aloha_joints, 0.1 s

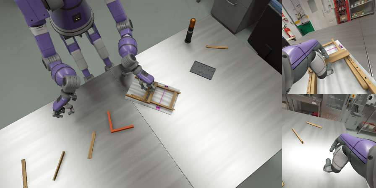R joints 37 12 -6 104 -30 -109 103, 480 -334 90, 33 -9 -94, -25 -97 0, 16, tips 17 25 106, 17 69 108, 6 44 74, -10 41 66. L joints 39 12 -28 91 -23 -64 74, 580 145 31, 34 -9 -94, -79 -56 -23, 5, tips 17 -33 106, 18 -61 108, 6 -45 63, -10 -43 56. Torso joints 453. Base. Camera 1043 -176 1100, -39 23 -89, 55 83 -3
[0.680, 0.211, -0.493, 1.583, -0.400, -1.120, 1.289, 0.05, 0.017, -0.033, 0.106, 0.018, -0.061, 0.108, 0.006, -0.045, 0.063, -0.010, -0.043, 0.056, 0.650, 0.208, -0.112, 1.812, -0.516, -1.896, 1.801, 0.16, 0.017, 0.025, 0.106, 0.017, 0.069, 0.108, 0.006, 0.044, 0.074, -0.010, 0.041, 0.066, 0.453, 0.000, 0.000, 0.000]

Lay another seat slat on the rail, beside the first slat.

[0.715, 0.203, -0.482, 1.574, -0.323, -1.193, 1.220, 0.00, 0.018, -0.038, 0.104, 0.018, -0.057, 0.107, 0.006, -0.045, 0.063, -0.010, -0.043, 0.057, 0.649, 0.208, -0.112, 1.812, -0.516, -1.896, 1.801, 0.17, 0.017, 0.025, 0.106, 0.017, 0.069, 0.108, 0.006, 0.043, 0.074, -0.010, 0.041, 0.066, 0.453, 0.000, 0.000, 0.000]
